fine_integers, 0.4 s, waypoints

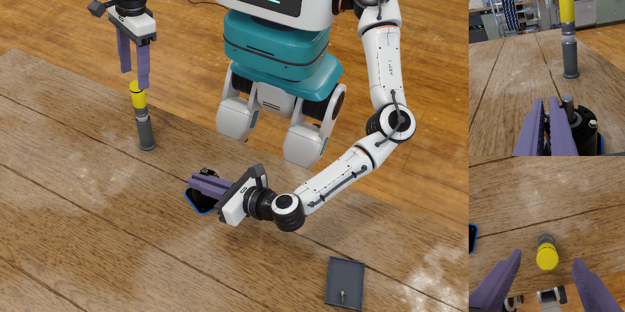R 423 -188 241, 11 -4 -99, -37 -93 0, 70. L 520 35 84, -11 -95 -31, -99 12 1, 8. Base. Camera 1085 457 945, -58 -33 -74, -49 87 0
42343,-18813,24055,30608,-5905,1850,7048,52013,3485,8358,13371,-14948,9687,799,0,0,0

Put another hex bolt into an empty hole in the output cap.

42361,-18845,24061,30610,-5904,1844,7048,51981,3617,8298,12969,-14529,10039,545,0,5,5
